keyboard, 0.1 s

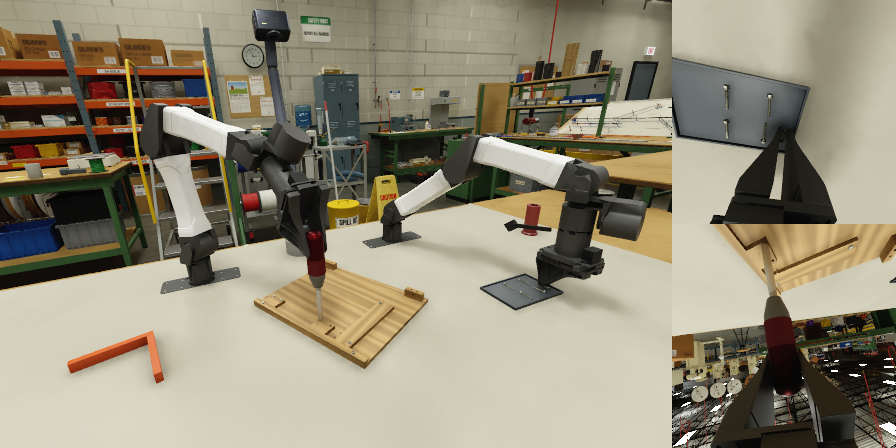R -51 230 523, 50 55 -67, 80 0 60, 35. L 465 382 631, 1 100 0, 93 -1 38, 9. Camera 1161, -2 33 94, 100 5 0

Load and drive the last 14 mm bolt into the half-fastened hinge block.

R> r2 x10 L> a1 r1 z4
